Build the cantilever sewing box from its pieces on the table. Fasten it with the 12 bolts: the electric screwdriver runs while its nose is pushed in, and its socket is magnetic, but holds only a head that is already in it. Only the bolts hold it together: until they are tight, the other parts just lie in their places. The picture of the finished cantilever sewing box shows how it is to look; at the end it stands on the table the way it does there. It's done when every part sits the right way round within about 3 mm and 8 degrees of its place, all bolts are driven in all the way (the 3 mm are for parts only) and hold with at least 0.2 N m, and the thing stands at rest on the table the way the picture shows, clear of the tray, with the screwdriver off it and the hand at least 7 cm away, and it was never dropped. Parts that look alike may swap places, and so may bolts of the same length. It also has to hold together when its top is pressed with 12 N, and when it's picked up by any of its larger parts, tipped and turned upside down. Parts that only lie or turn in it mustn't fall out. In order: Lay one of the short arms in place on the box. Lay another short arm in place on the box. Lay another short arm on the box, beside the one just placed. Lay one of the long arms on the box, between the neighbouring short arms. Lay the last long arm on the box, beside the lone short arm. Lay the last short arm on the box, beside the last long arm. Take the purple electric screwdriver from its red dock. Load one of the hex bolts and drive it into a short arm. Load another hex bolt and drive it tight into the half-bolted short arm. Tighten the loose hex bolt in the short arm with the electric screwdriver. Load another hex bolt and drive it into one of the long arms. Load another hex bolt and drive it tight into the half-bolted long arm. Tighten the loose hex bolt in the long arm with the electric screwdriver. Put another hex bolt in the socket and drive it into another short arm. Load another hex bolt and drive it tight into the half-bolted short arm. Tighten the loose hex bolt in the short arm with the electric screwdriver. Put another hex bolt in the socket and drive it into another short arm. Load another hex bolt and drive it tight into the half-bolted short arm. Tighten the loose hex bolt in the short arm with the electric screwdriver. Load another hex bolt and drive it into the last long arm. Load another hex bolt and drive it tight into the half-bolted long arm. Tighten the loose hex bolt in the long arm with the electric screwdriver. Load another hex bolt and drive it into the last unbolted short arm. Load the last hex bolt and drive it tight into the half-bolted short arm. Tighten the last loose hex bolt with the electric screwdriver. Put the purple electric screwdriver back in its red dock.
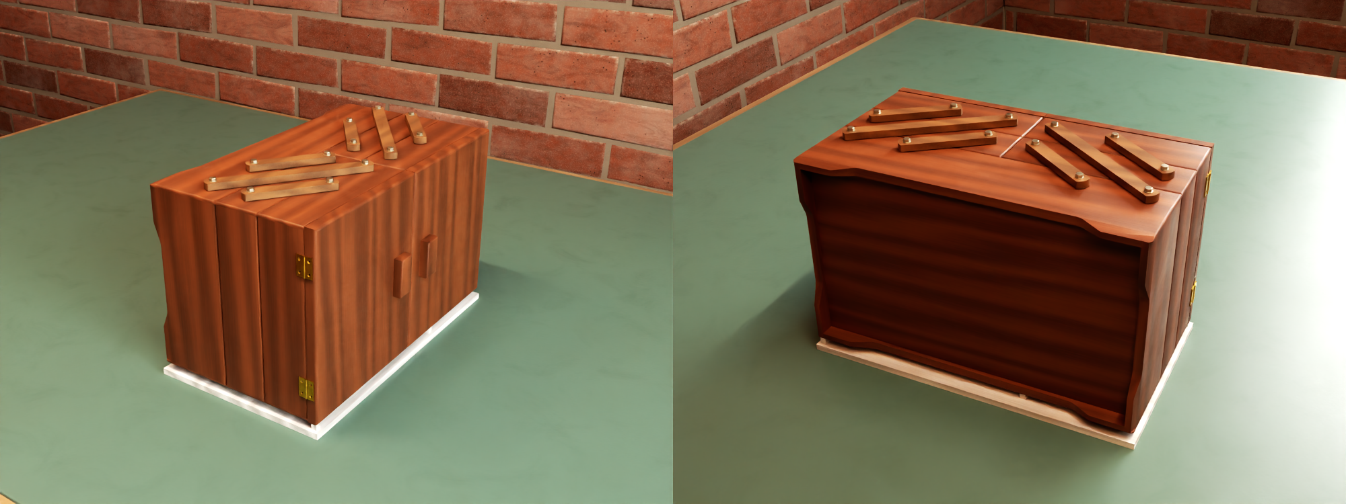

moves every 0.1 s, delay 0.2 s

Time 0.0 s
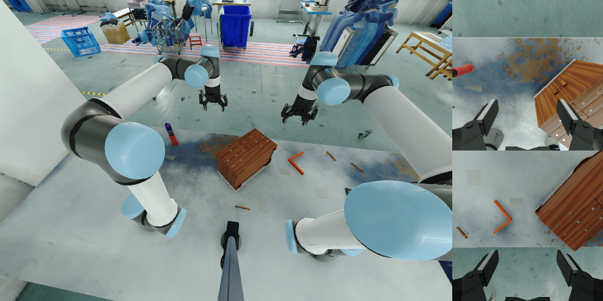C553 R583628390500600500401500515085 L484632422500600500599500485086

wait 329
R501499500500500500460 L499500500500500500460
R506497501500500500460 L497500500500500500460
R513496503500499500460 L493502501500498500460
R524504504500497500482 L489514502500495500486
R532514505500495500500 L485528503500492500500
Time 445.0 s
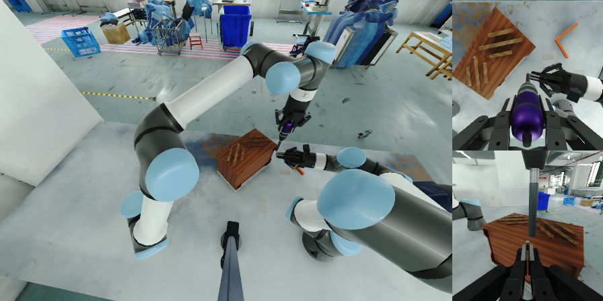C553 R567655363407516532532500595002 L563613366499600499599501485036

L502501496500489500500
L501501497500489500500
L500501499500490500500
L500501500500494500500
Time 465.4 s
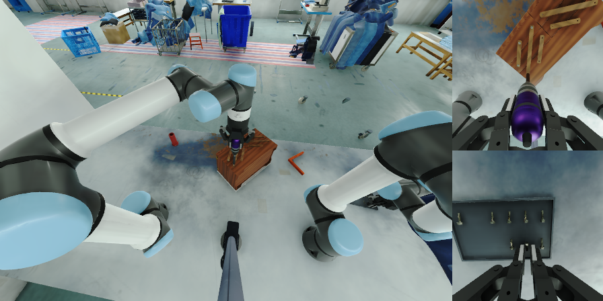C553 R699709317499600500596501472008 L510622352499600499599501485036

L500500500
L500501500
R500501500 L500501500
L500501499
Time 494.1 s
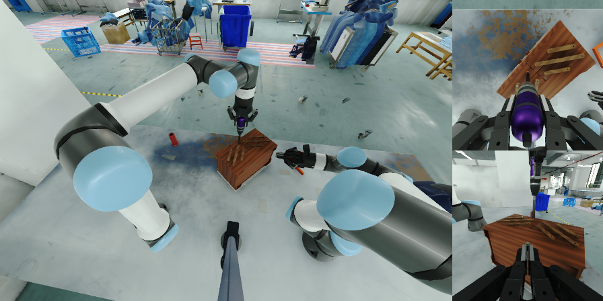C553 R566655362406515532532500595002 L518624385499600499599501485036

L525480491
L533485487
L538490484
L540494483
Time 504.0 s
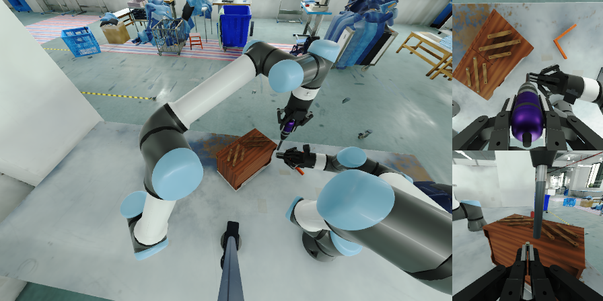C553 R566655362406515532532500595002 L565612366499600499599501485036

L498501492500497500500
L498502494500497500500
L499502497500498500500
R500499500
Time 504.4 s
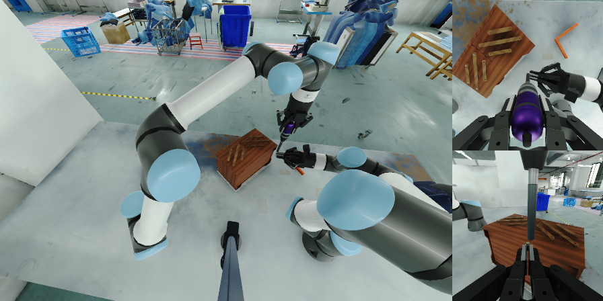C553 R566655362406515532532500595002 L564613364499600499599501488036

hold
hold
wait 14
L500501499
L500502499
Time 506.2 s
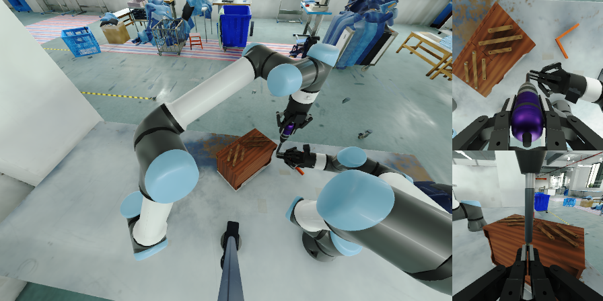C553 R566655362406515532532500595002 L564614364499600499599501489036

L500502499
L500501499
L500501499
L500501499
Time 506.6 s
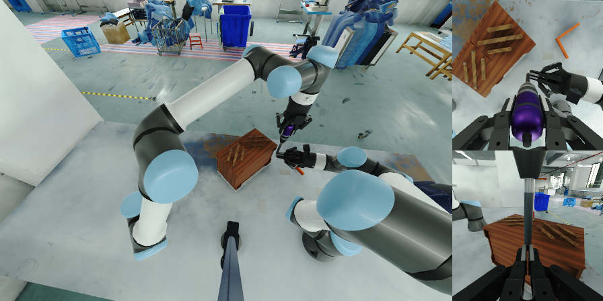C553 R566655362406515532532500595002 L564615363499600499599501489036

hold
L500501499
hold
hold
hold
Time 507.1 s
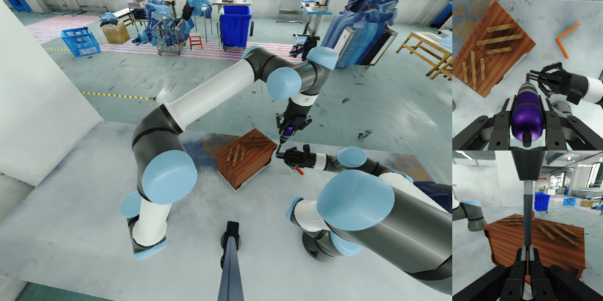C553 R566655362406516532532500595002 L564615363499600500599501489036

hold
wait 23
R500500500500500500506
hold
hold
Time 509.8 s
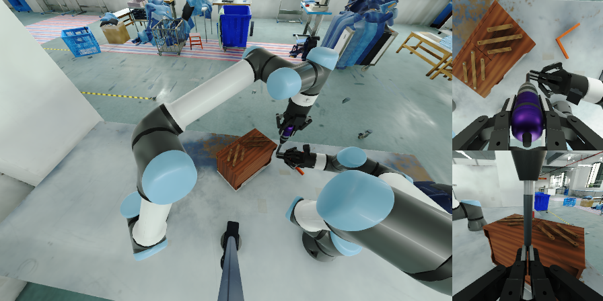C553 R566655362406516532532500595004 L564615363499600500599501489036

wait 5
R501500500
R509498497 L496496502
R518497494500500500503 L491493507
R525499492503499497500 L489493518
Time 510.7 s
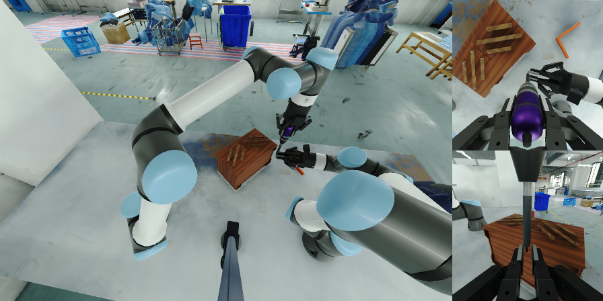C553 R567655362406516532532500595012 L564616363499600499599501489036

R529502492507497494497 L489497530500501500500
R531506493511496492500 L491501537
R533509493512495490500 L493502540500501500500
R534511491512494489500 L493502541
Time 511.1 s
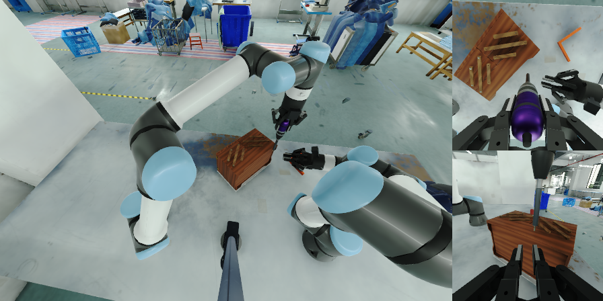C553 R577654359407518532531494595015 L560614370499600499599501489036

R533512489512494489500 L493503539500501500500
R533513488512494488500 L493503535
R533513489512494488500 L494503531501501500500
R533512490512494488500 L495503525501502500500
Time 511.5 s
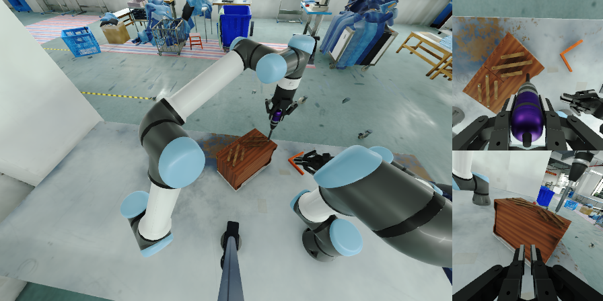C553 R591659355408526529522473594009 L557615388499600498599501487036

R533512491511494488500 L496504521
R532512490510494487500 L497504514
R532511489510493487500 L498504509
R533512490510493487500 L499502504
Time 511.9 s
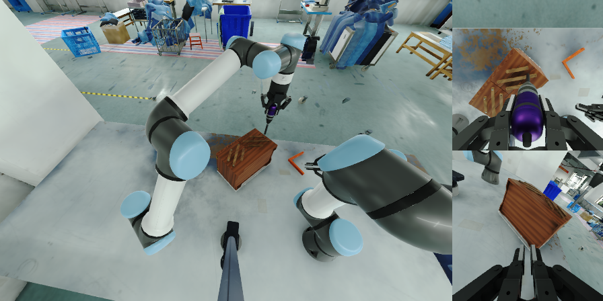C553 R605664351411537528509454588009 L555617399499600499599501485036

R534513491510493486500
R534514491510493486500
R535515492509493486500
R534514492508493486500
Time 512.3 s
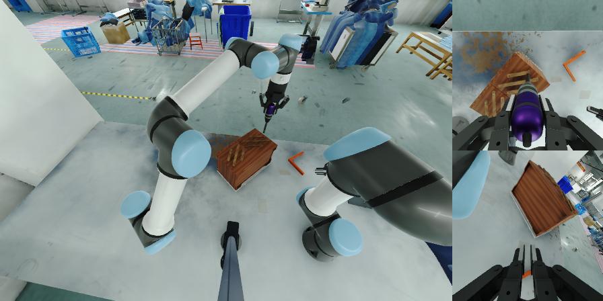C553 R619669346417549527491441580009 L554618402499600499599501485036

R534513491508492486500
R535513490507492485500
R534513490506492485500
R534513490506492485500
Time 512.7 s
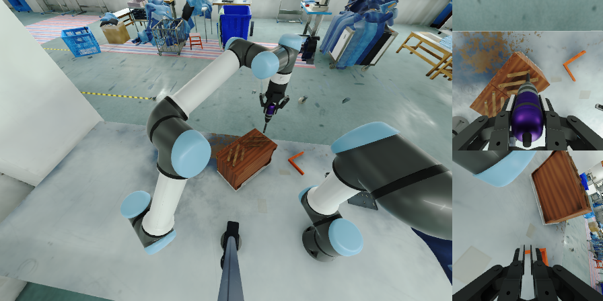C553 R634675342425561526471434569009 L554618402499600499599501485036

R534513489506492485500
R534512489505491485500
R535512489504491484500
R534512490503491484500
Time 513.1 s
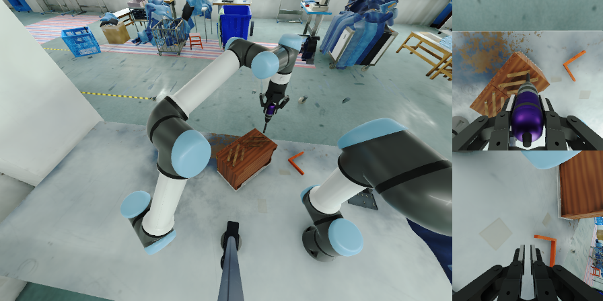C553 R648681338436573524450436558009 L554618402499600499599501485036

R534513491503491485500
R535513491502491484500
R534513490501491484500
R534514489500490484500
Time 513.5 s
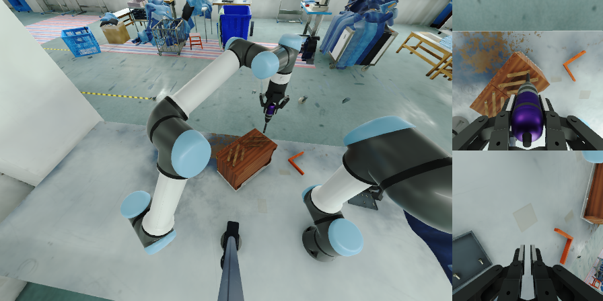C553 R663686333450584521430446547009 L554618402499600499599501485036

R533515488499490484500
R531513490498491484500
R529511491498491484500
R526511492497491485500
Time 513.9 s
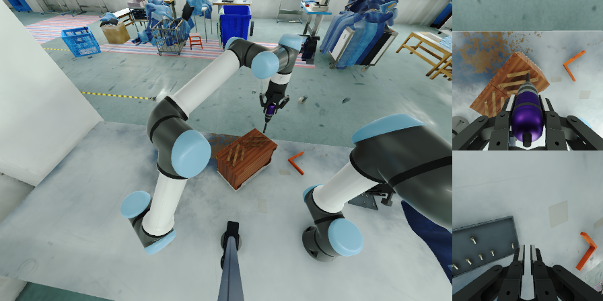C553 R678692329466593516414463535009 L554618402499600499599501485036

R523511492495491485500
R519509494494491485500
R517509496493491486500
R511509498495494490500
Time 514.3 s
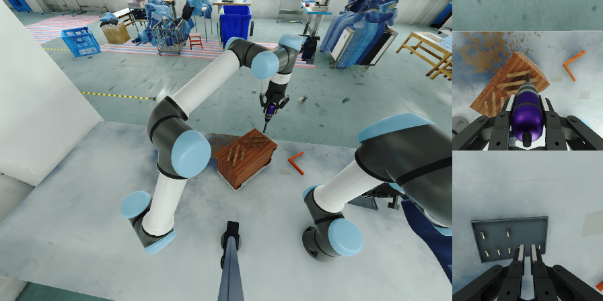C553 R689697325485598509404483524009 L554618402499600499599501485036

R506508499497497494500
R503505500
hold
hold
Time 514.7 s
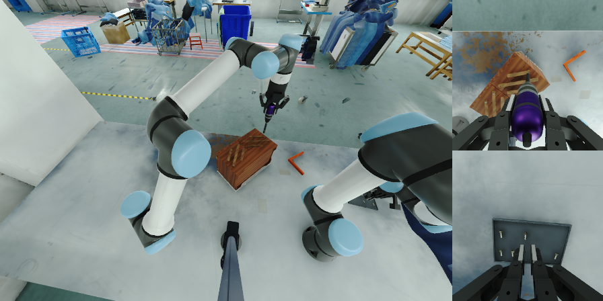C553 R694701324498600501401498515009 L554618402499600499599501485036

hold
hold
hold
hold
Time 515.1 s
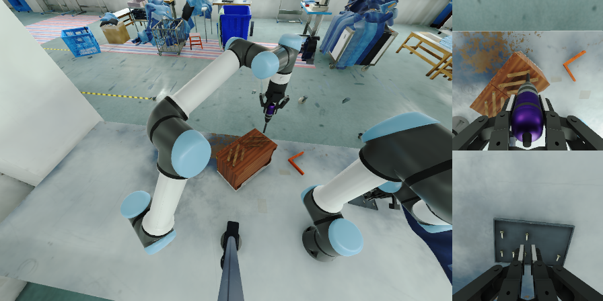C553 R694702324499600500401499515009 L554618402499600499599501485036

hold
hold
hold
hold
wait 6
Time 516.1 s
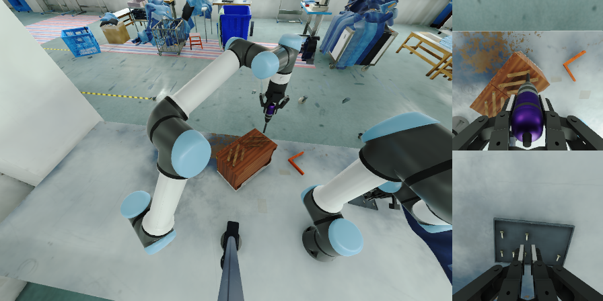C553 R694702324499600500401499515009 L554618402499600499599501485036

hold
hold
hold
hold
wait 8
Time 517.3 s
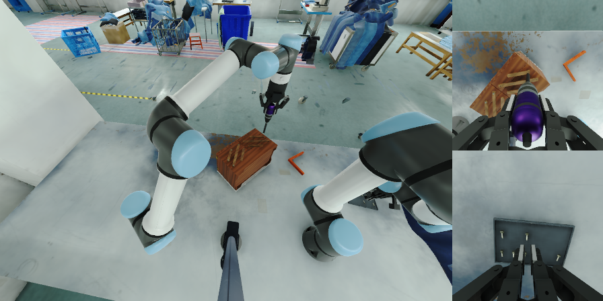C553 R694702324499600500401499515009 L554618402499600499599501485036

hold
hold
hold
hold
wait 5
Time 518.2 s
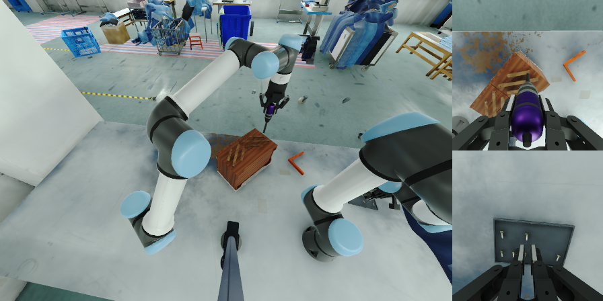C553 R694702324499600500401499515009 L554618402499600499599501485036

hold
hold
hold
hold
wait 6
